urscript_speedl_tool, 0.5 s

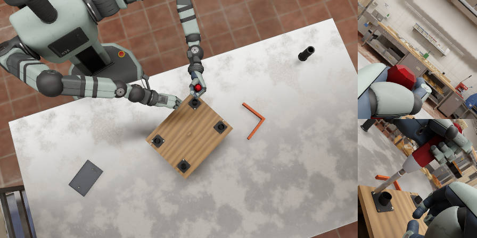R -20 1213 254, 33 94 -5, 93 -33 -15, 0, tips 14 31 90, 15 48 92, 5 36 62, -8 34 55. L 40 1115 254, -59 -9 -80, -81 4 59, 0, tips 30 -55 85, 16 -29 60, 5 -28 60, -8 -25 56. Base. Camera 1418, 0 99 15, 100 0 0

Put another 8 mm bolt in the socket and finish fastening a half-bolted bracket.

speedl(in_tool([0.000, 0.000, 0.000, 0.00, 0.00, 0.00]), a=5) # right
rq_move(255) # right
set_thumb([0.000, 0.000, 0.000]) # right
set_index([0.000, 0.000, 0.000]) # right
set_middle([0.000, 0.000, 0.000]) # right
set_ring([0.000, 0.000, 0.000]) # right
speedl(in_tool([-0.008, 0.001, -0.001, 0.00, 0.00, 0.00]), a=5) # left
rq_move(255) # left
set_thumb([0.000, 0.000, 0.000]) # left
set_index([0.000, 0.000, 0.000]) # left
set_middle([0.000, 0.000, 0.000]) # left
set_ring([0.000, 0.000, 0.000]) # left
set_base([0.000, 0.000, 0.000])
